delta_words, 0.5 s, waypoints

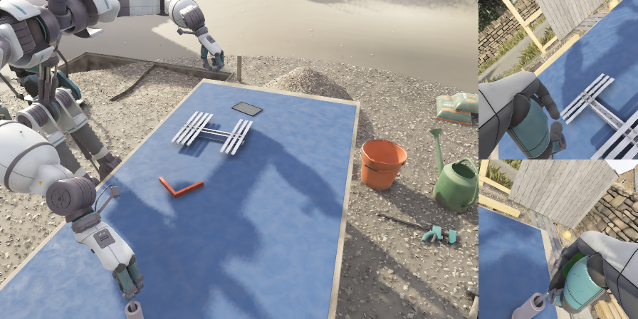R -259 768 529, 11 98 -16, 69 -19 -70, 21, tips 21 37 153, 34 78 154, 9 78 154. L -114 685 1634, 0 100 0, -84 0 54, 0, tips 24 -45 133, 27 -72 135, 9 -54 92. Base. Camera 968, 1 59 81, 100 -2 0

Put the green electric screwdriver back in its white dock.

R left 1 down 48 tipaway 0 close 15t502524492i499487496m500489495 L away 1 open 1t500500500i500500500m500500500 B500500500
